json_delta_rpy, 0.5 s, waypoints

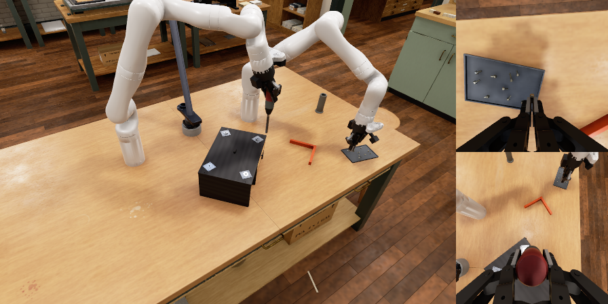R 392 156 367, 1 38 -92, 100 6 3, 36. L 571 557 61, 0 -2 -100, -6 -100 2, 2. Camera 1112 -519 932, -62 42 -66, 54 84 2

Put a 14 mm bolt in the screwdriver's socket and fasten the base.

{"right": {"position": {"x": 6.8, "y": -6.6, "z": 3.6}, "rotation": {"roll": -7.1, "pitch": -11.3, "yaw": 29.9}, "grip": 0.30}, "left": {"position": {"x": -15.2, "y": -92.3, "z": 53.7}, "rotation": {"roll": -18.3, "pitch": 3.9, "yaw": -30.1}, "grip": 0.00}}
